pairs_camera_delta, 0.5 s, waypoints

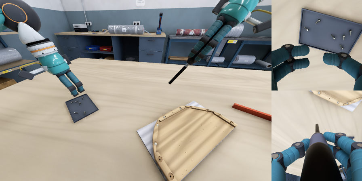R 197 -116 296, -44 69 58, -52 34 -79, 18, tips 0 -17 144, 12 19 146, -12 17 146. L -232 8 353, 20 79 59, -78 -23 58, 20, tips 0 18 127, 12 -19 129, -12 -19 129. Base. Head 12 36. Camera 298, 0 -81 -59

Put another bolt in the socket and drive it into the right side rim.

R: position x=+0 y=-1 z=-1 grip=-15 thumb thumb_x=+0 thumb_y=+29 thumb_z=-16 index index_x=+0 index_y=-27 index_z=-13 middle middle_x=+0 middle_y=-20 middle_z=-8 | L: position x=-10 y=+13 z=+18 rotation rx=+6.9 ry=+38.0 rz=+36.7 grip=-15 thumb thumb_x=+0 thumb_y=-4 thumb_z=+3 index index_x=+0 index_y=+5 index_z=+2 middle middle_x=+0 middle_y=+5 middle_z=+2 | base forward=+0 left=+0 turn_left=+0.0 | head pan=-0.1 tilt=+0.0
